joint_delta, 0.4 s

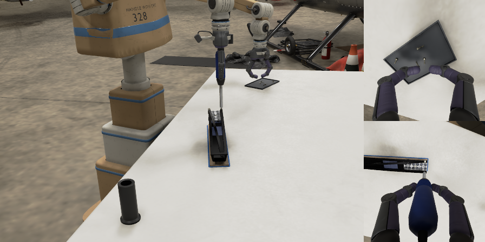R joints 110 1 -123 62 -72 30 33, 483 -156 191, 0 -5 -100, -45 89 -4, 26, tips 0 -22 146, 0 20 146. L joints 73 40 -85 68 -78 -10 161, 438 373 28, 0 0 -100, -70 -72 0, 16, tips 0 17 130, 0 -16 131. Torso joints 498. Base. Camera 1042 -1380 558, -47 80 -37, 87 49 -6

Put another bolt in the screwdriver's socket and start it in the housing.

R503503504507497498503485t500516495i500476490 L500500500500500500500499t500500500i500500500
